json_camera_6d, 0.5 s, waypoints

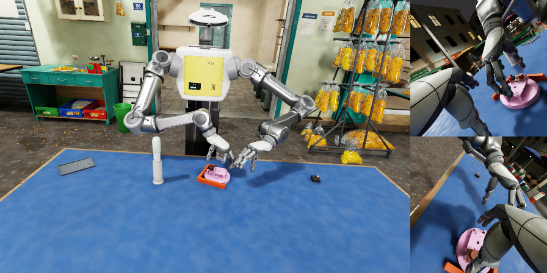R 68 120 1065, -11 88 45, 92 26 -29, 95, tips 10 -4 134, 26 107 136, 7 106 135, -11 44 72. L 174 134 1002, -43 90 9, 65 25 71, 104, tips 9 10 133, 24 -111 135, 7 -112 135, -11 -114 131. Base. Camera 628, 5 -90 -43
{"right": {"position": [0.068, 0.120, 1.065], "rotation": [0.372, -0.386, 0.844, 0.922, 0.261, -0.287], "gripper": 0.095, "thumb": [0.010, -0.004, 0.134], "index": [0.026, 0.107, 0.136], "middle": [0.007, 0.106, 0.135], "ring": [-0.011, 0.044, 0.072]}, "left": {"position": [0.174, 0.134, 1.002], "rotation": [-0.620, -0.366, 0.694, 0.654, 0.248, 0.715], "gripper": 0.104, "thumb": [0.009, 0.010, 0.133], "index": [0.024, -0.111, 0.135], "middle": [0.007, -0.112, 0.135], "ring": [-0.011, -0.114, 0.131]}, "base": [0.000, 0.000, 0.000]}

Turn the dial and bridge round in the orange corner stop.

{"right": {"position": [0.068, 0.125, 1.066], "rotation": [0.373, -0.385, 0.844, 0.922, 0.258, -0.290], "gripper": 0.095, "thumb": [0.010, -0.005, 0.133], "index": [0.026, 0.107, 0.135], "middle": [0.006, 0.107, 0.135], "ring": [-0.011, 0.044, 0.072]}, "left": {"position": [0.174, 0.134, 1.002], "rotation": [-0.619, -0.365, 0.695, 0.654, 0.249, 0.714], "gripper": 0.104, "thumb": [0.008, 0.011, 0.133], "index": [0.024, -0.113, 0.135], "middle": [0.007, -0.112, 0.135], "ring": [-0.011, -0.114, 0.131]}, "base": [0.000, 0.000, 0.000]}
